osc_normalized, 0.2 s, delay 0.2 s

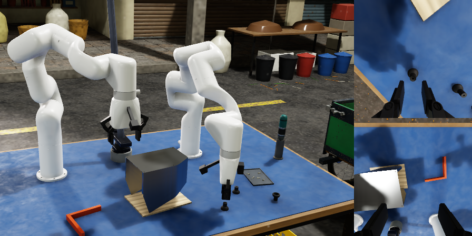R 442 -138 295, 1 0 -100, 0 -100 0, 89. L 562 224 79, 0 0 -100, -87 50 0, 34. Camera 1766 -600 882, -84 42 -34, 43 90 5

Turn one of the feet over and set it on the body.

[0.000, 0.000, 0.000, 0.000, 0.000, 0.000, -1.00, 0.002, 0.000, -0.106, 0.000, 0.000, 0.000, 0.24]
